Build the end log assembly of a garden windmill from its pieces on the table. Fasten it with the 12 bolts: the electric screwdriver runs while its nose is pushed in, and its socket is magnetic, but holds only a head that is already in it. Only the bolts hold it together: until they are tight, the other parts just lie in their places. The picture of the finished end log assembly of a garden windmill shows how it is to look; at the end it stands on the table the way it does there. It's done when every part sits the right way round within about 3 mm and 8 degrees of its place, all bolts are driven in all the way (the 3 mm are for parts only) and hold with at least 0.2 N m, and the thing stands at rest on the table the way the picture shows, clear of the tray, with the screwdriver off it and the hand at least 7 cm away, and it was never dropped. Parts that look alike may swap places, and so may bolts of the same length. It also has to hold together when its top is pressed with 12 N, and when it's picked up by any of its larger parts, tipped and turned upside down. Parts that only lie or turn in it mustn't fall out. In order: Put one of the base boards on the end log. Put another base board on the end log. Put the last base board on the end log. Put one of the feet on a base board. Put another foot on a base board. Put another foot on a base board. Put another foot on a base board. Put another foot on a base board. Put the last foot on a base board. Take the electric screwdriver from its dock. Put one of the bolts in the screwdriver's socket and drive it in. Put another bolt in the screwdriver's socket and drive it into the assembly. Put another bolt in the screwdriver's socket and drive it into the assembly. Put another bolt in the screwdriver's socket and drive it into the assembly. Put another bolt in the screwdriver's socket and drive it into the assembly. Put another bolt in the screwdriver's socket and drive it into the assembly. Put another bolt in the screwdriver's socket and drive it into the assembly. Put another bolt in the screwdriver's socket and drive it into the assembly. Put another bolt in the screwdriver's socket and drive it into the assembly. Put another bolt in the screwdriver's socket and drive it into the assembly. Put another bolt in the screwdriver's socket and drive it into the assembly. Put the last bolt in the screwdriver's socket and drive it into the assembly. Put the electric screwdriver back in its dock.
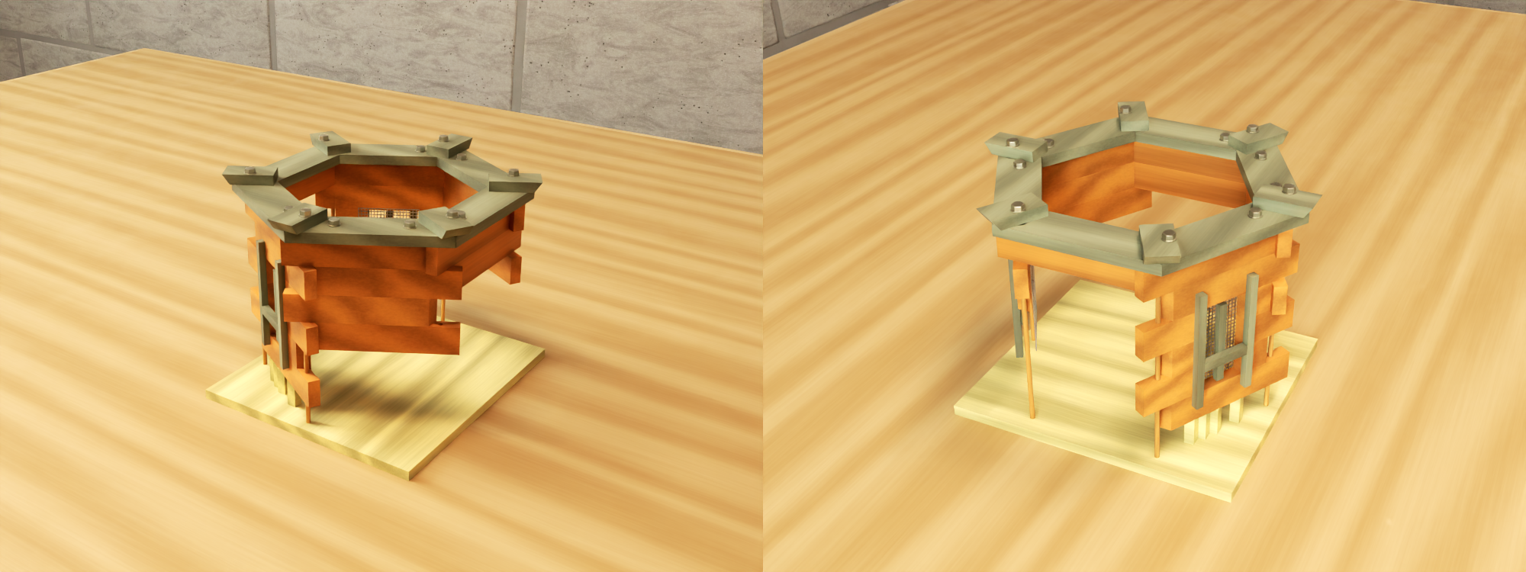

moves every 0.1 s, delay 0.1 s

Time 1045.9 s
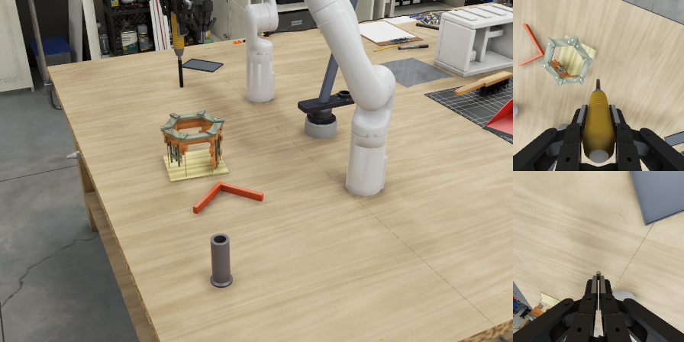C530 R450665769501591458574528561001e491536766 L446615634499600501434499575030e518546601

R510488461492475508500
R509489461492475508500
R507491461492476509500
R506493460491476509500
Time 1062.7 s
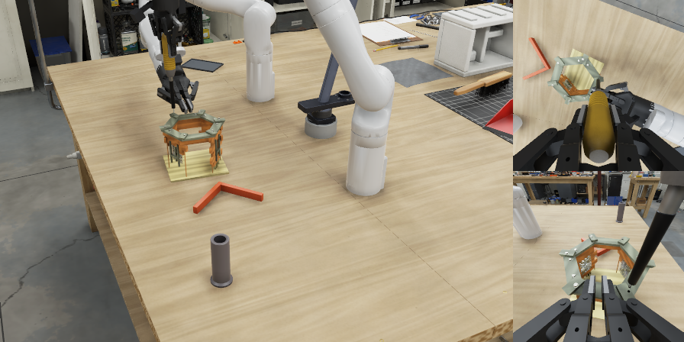C530 R450668623540542418410499456008e408601758 L441624618500600501434499575030e517545595

L500501502
L500503502
L500504500
L500503500
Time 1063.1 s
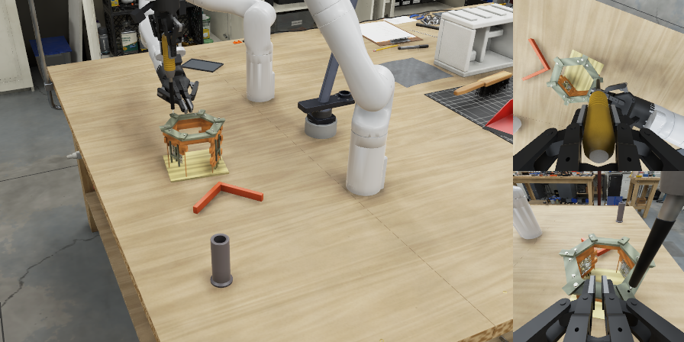C530 R450668623540542418410499456008e408601758 L441625619499600500434499575030e517545595

L501502500
hold
hold
hold
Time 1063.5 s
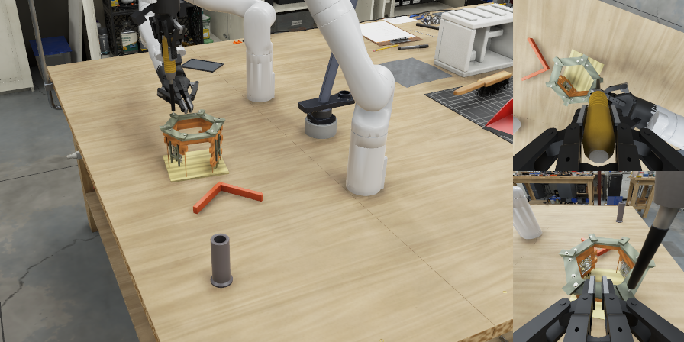C530 R450668623540542418410499456008e408601758 L442626619499600500434499575030e517545595

hold
hold
hold
hold
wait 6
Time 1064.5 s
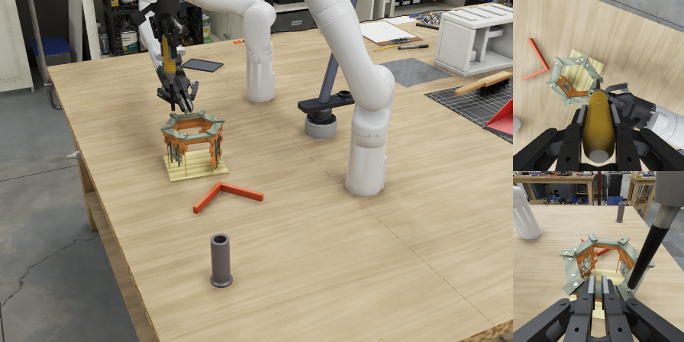C530 R450668623540542418410499456008e408601758 L442626619499600500434499575030e517545595

hold
hold
hold
L501499500500500501500
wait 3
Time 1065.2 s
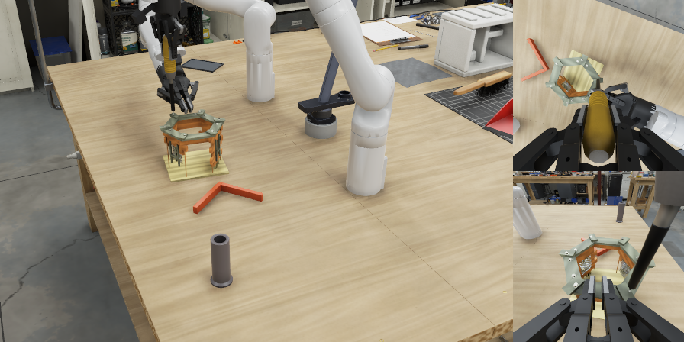C530 R450668623540542418410499456008e408601758 L442626619498600500434499575030e518544595

hold
hold
hold
hold
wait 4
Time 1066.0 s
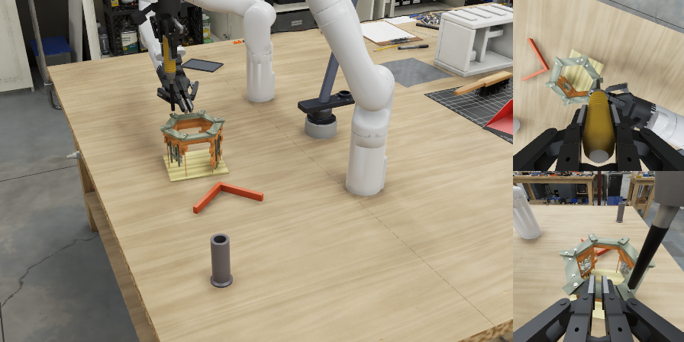C530 R450668623540542418410499456008e408601758 L442626619498600500434499575030e518544595

hold
hold
hold
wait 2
L500502501
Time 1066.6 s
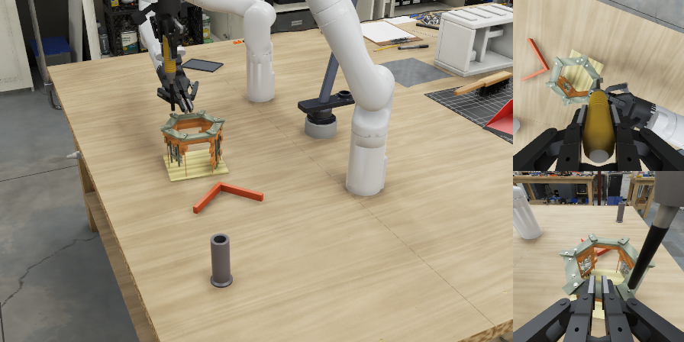C530 R450668623540542418410499456008e408601758 L442626619498600500434499575030e518544595

L500503501
hold
L500500500
hold
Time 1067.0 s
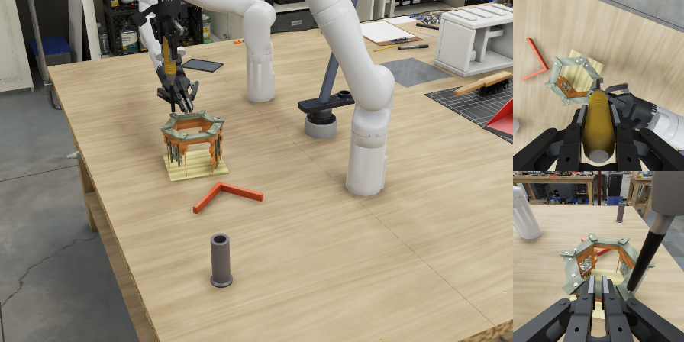C530 R450668623540542418410499456008e408601758 L442627619498600500434499575030e518544595

L501500500501500501500
hold
L500500500
L500501500
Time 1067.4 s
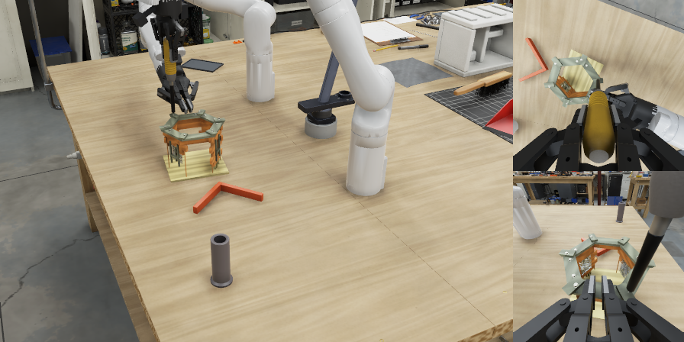C530 R450668623540542418410499456008e408601758 L442628619497600500434498575030e519544595

L500502500
L500502500
L500501500
L500501500
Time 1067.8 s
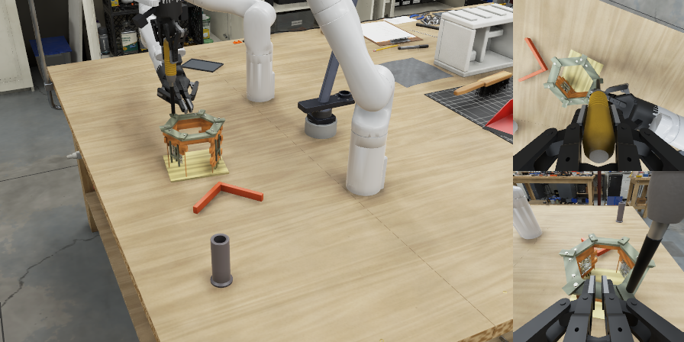C530 R450668623540542418410499456008e408601758 L442628619497600500434498575030e519544595

hold
hold
hold
hold
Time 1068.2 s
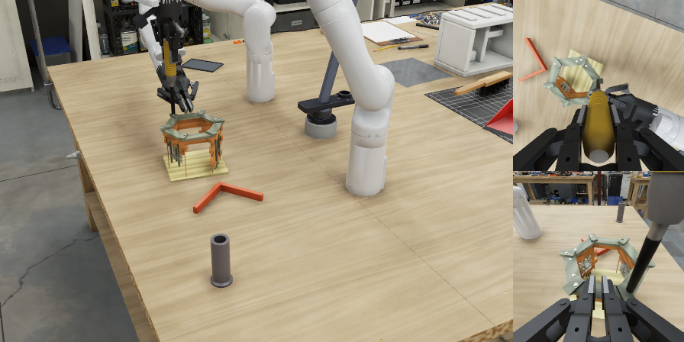C530 R450668623540542418410499456008e408601758 L442629619497600500434498575030e519544595

hold
hold
hold
hold
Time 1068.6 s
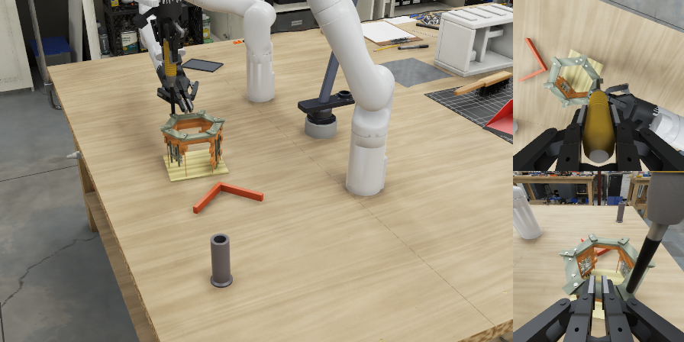C530 R450668623540542418410499456008e408601758 L442629619497600500434498575030e519544595

hold
hold
hold
hold
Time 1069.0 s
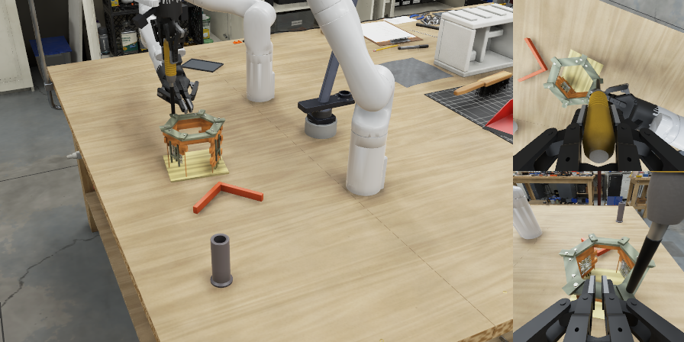C530 R450668623540542418410499456008e408601758 L442629619497600500434498575030e519544595

hold
hold
hold
hold
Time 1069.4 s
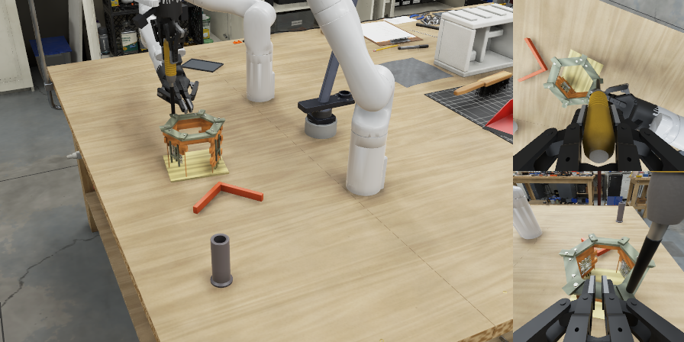C530 R450668623540542418410499456008e408601758 L442629619497600500434498575030e519544595

hold
hold
hold
hold
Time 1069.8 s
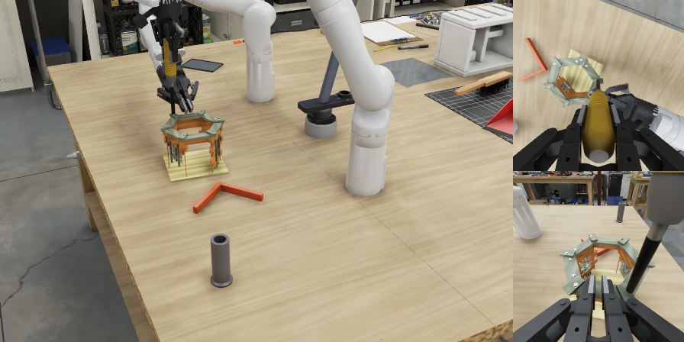C530 R450668623540542418410499456008e408601758 L442629619497600500434498575030e519544595

hold
hold
hold
hold
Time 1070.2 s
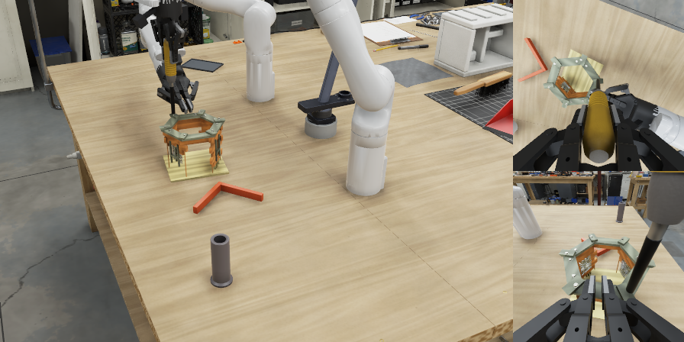C530 R450668623540542418410499456008e408601758 L442629619497600500434498575030e519544595

hold
hold
hold
hold
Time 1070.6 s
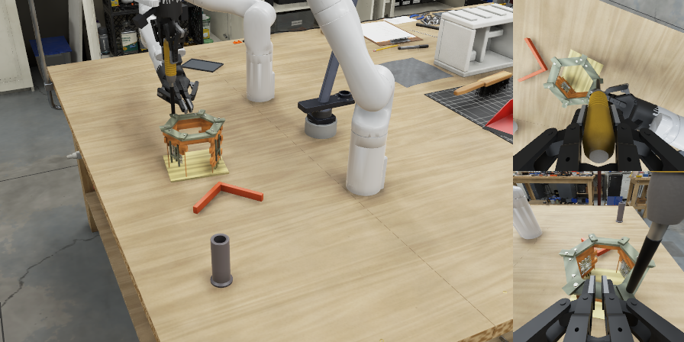C530 R450668623540542418410499456008e408601758 L442629619497600500434498575030e519544595

hold
hold
hold
hold
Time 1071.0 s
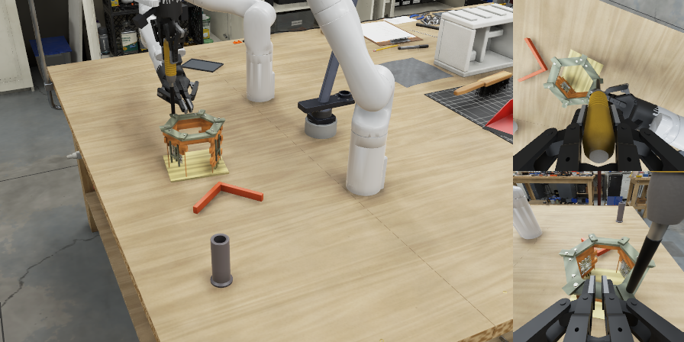C530 R450668623540542418410499456008e408601758 L442629619497600500434498575030e519544595

hold
hold
hold
hold
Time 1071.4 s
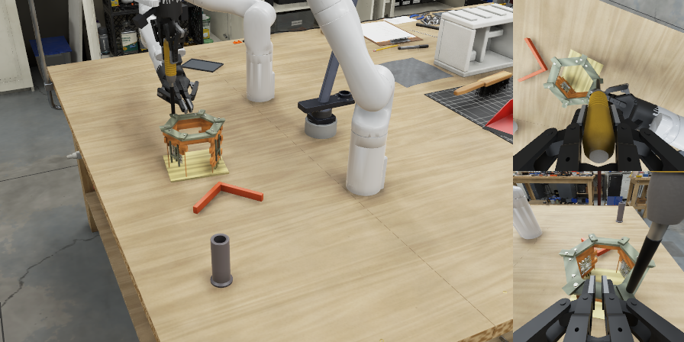C530 R450668623540542418410499456008e408601758 L442629619497600500434498575030e519544595

hold
hold
hold
hold
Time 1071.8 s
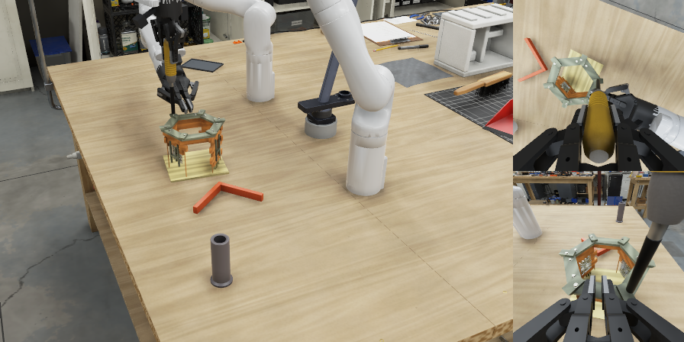C530 R450668623540542418410499456008e408601758 L442629619497600500434498575030e519544595

L500498501
L500496501
hold
hold
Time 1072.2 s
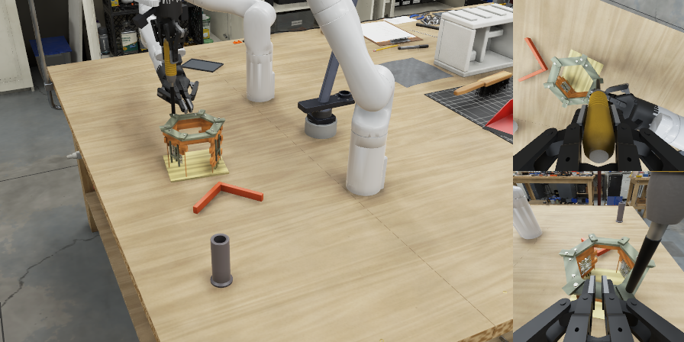C530 R450668623540542418410499456008e408601758 L442628619497600500434498575030e519544595

L499498499
L498498498501500499500
hold
L500500498
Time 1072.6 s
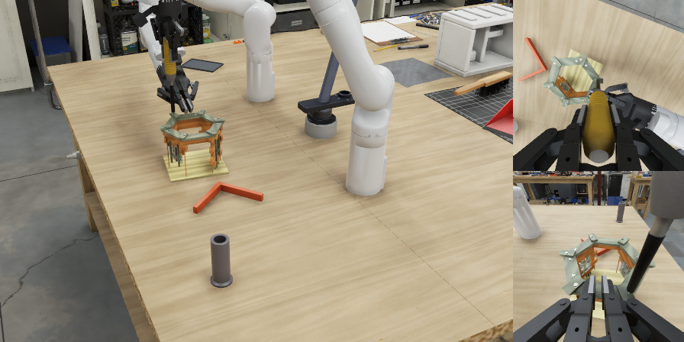C530 R450668623540542418410499456008e408601758 L442628619498600501434498575030e518544595

L501501500
L500501499
L500502499
L500502499
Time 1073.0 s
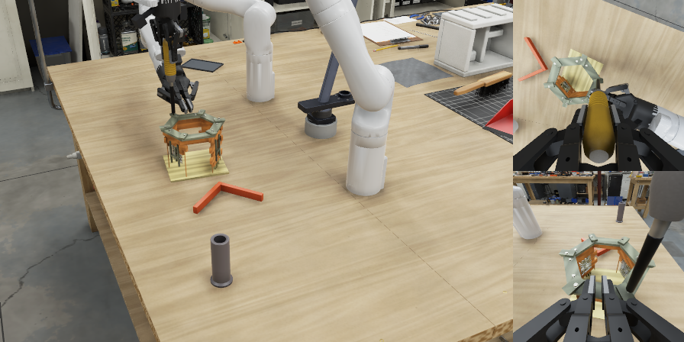C530 R450668623540542418410499456008e408601758 L442628618498600502434498575030e518544594

hold
L500501500
hold
hold
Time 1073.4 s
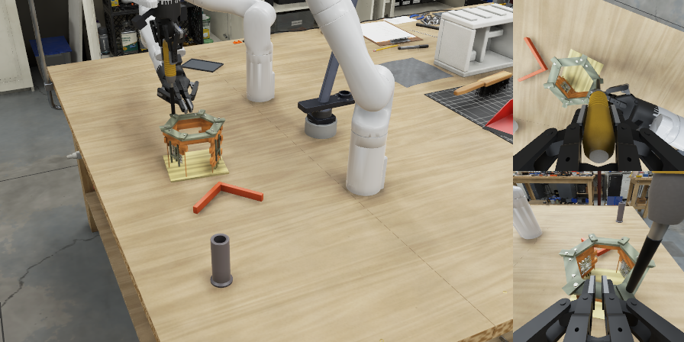C530 R450668623540542418410499456008e408601758 L442629618498600502434498575030e518544594

hold
hold
hold
hold
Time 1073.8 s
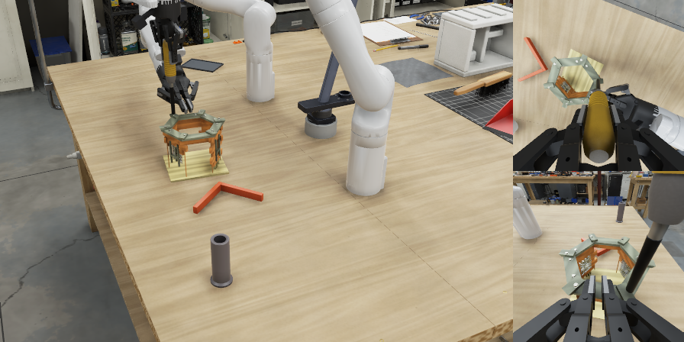C530 R450668623540542418410499456008e408601758 L442629618498600502434498575030e518544594

hold
hold
hold
hold
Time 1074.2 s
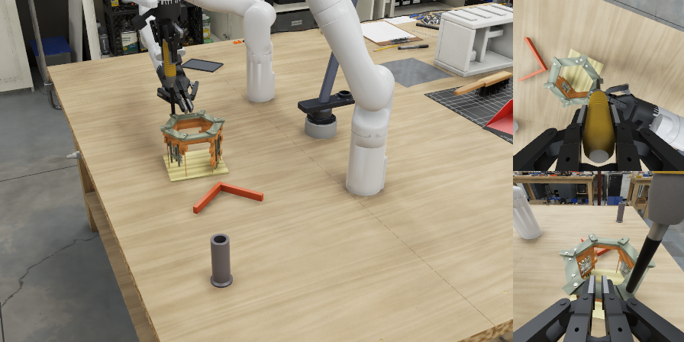C530 R450668623540542418410499456008e408601758 L442629618498600502434498575030e518544594

hold
hold
hold
hold
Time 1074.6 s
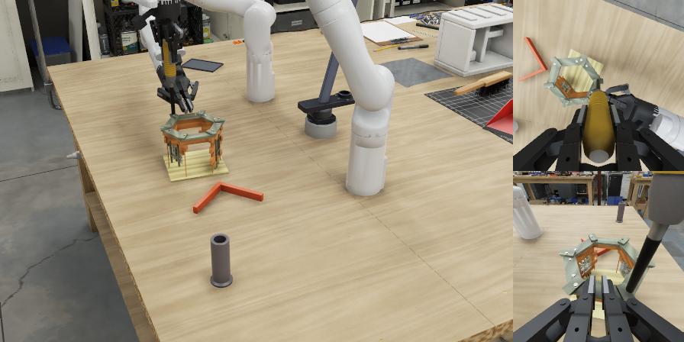C530 R450668623540542418410499456008e408601758 L442629618498600502434498575030e518544594

R500501500
R500502499 L500503500
R500504499 L500505500
R500504500 L500506500
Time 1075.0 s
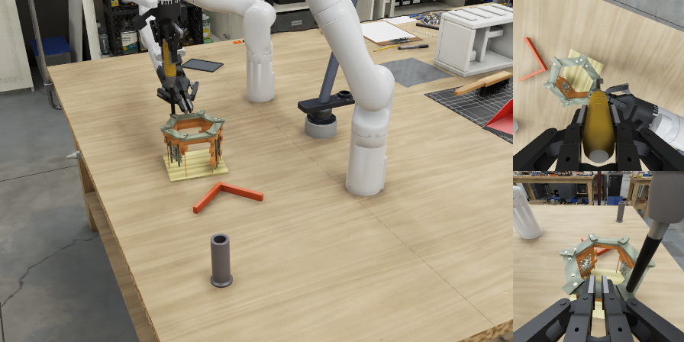C530 R450669623540542418410499456008e407601758 L442629618498600502434498575030e518544594

R500504501 L500505500
R499504501 L500505500
L500505500
R499504500500500500500
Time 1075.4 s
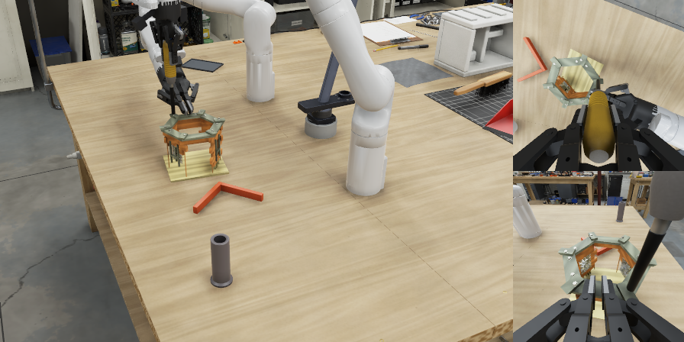C530 R450669623540541418410499456008e407603758 L442629618498600502434498575030e518544594

L500505500
hold
L499505500
L500506500
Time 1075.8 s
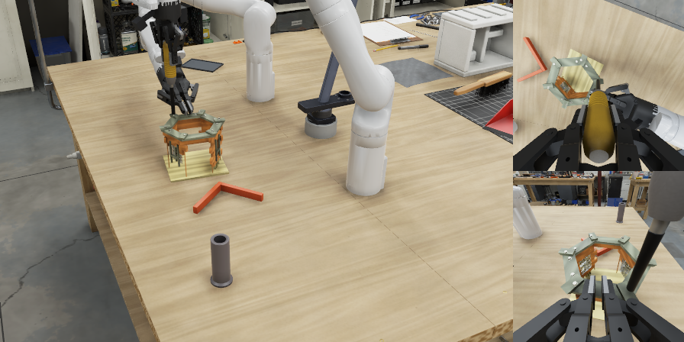C530 R450669623540541418410499455008e407604759 L442630618498600502434498575030e518544594

hold
L500505500
L499505500
L499506500
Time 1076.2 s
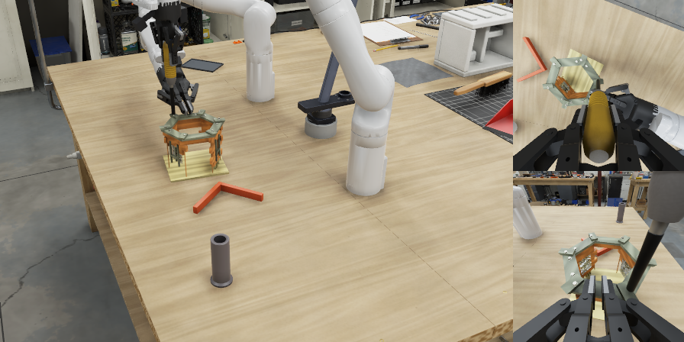C530 R450669623541541418410500455008e407604759 L442630618498600502434498575030e518544594

hold
hold
hold
L500506500
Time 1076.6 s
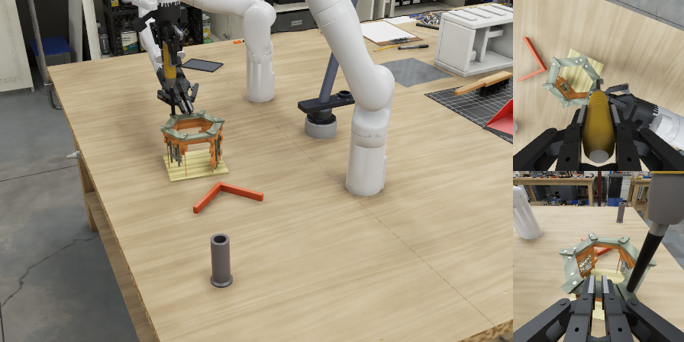C530 R450669623541541418410500455008e407604759 L442630618498600502434498575030e518544594

hold
hold
hold
hold
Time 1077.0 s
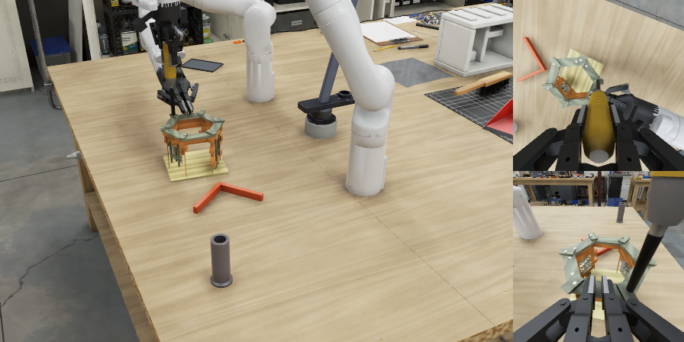C530 R450669623541541418410500455008e407604759 L442630618498600502434498575030e518544594

hold
L500506499
hold
hold
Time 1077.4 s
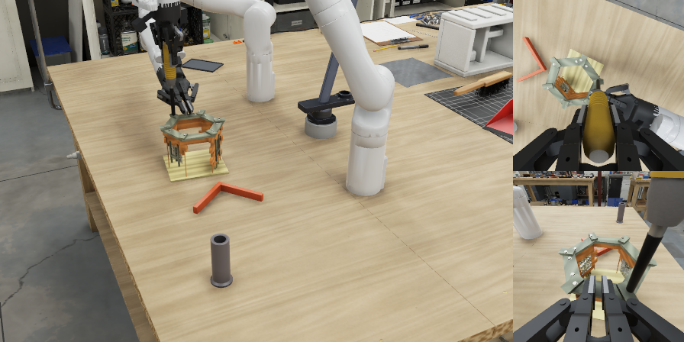C530 R450669623541541418410500455008e407604759 L442631618498600502434498575030e518544594

hold
L500506500
hold
hold
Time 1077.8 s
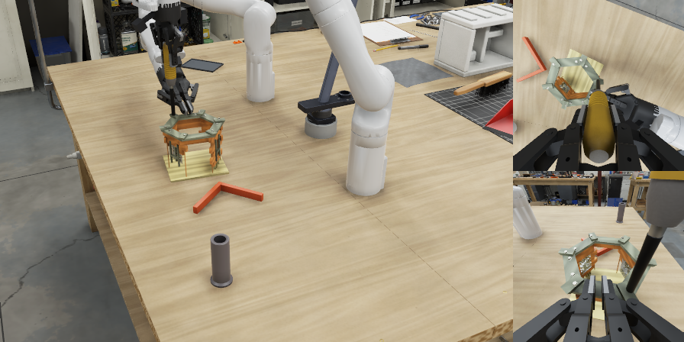C530 R450669623541541418410500455008e407604759 L442631618498600502434497575030e518544594

L500506500
hold
hold
hold
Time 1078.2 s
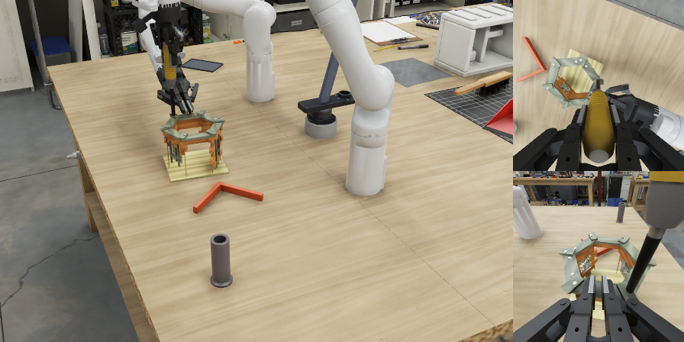C530 R450669623541541418410500455008e407604759 L442631618498600502434498575030e518544594

hold
hold
hold
hold
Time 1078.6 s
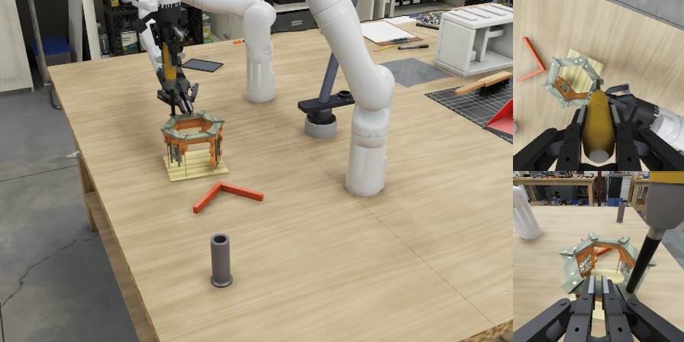C530 R450669623541541418410500455008e407604759 L442631618498600502434498575030e518544594

hold
hold
hold
hold
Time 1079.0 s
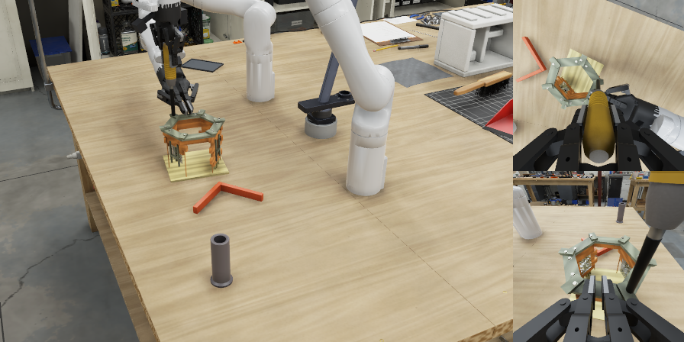C530 R450669623541541418410500455008e407604759 L442631618498600502434498575030e518544594

hold
hold
hold
R500505501 L499502500
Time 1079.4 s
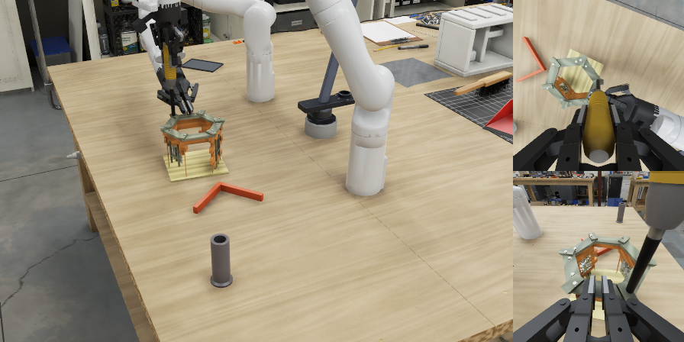C530 R450669623541541418410500455008e407604759 L442631618498600502434498575030e518544594

R500506501 L499498501
L499495500
L500492500
L499487499
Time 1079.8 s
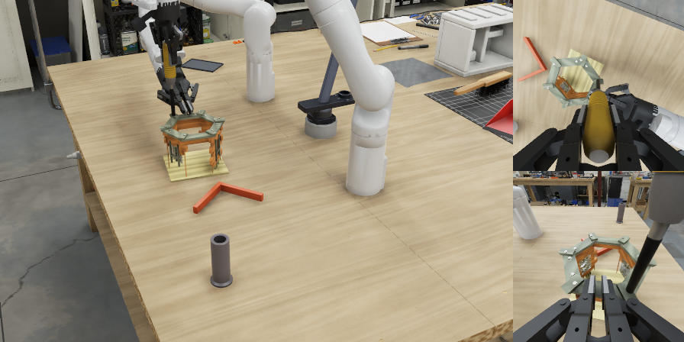C530 R450669623540540418410499455008e407604759 L441630618499600501434498575030e517545594

L500481499
R500502500 L502476494
R499497501 L504472487
R498494505 L507470473
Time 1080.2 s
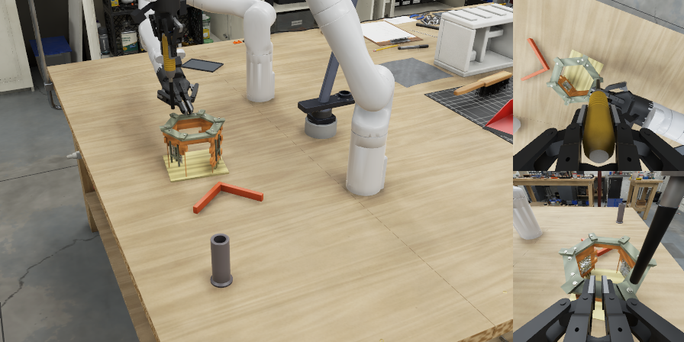C530 R450669623541540418410499456008e407604759 L442625618498600501434498575030e518544594

R496492509 L512476460
R492491516 L514482451
R487489523 L514484450
R482486531 L514488450
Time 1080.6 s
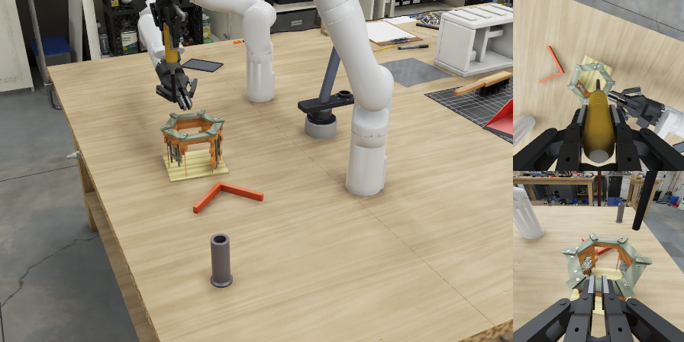C530 R449666627540541418410499456008e410600763 L446613602498600502434497575030e525540587

R480485537500500500540e524483535 L513492450
R479484540500500500540 L513494449
R480483539500499499540 L514495449
R483484533500499499535 L516496450
